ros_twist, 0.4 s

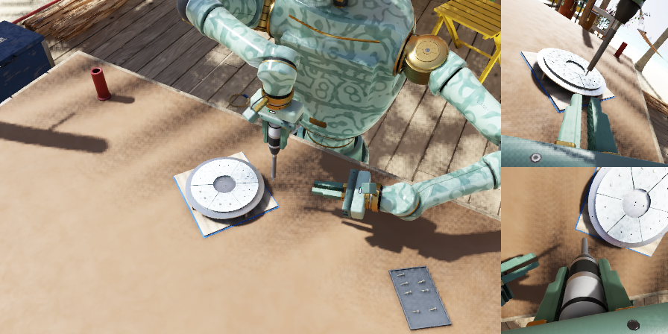R 489 14 240, 0 1 -100, 1 -100 -1, 33. L 471 133 114, 17 -97 -18, -94 -22 26, 9. Base. Camera 1157 340 976, -57 -34 -75, -51 86 0

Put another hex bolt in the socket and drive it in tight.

right_twist: {linear: {x: 0.044, y: -0.122, z: -0.075}, angular: {x: 0.00, y: 0.00, z: 0.00}}
right_gripper: {position: 0.023}
left_twist: {linear: {x: 0.016, y: 0.059, z: -0.014}, angular: {x: 0.15, y: 0.67, z: 0.14}}
left_gripper: {position: 0.009}
cmd_vel: {linear: {x: 0.000, y: 0.000}, angular: {z: 0.000}}
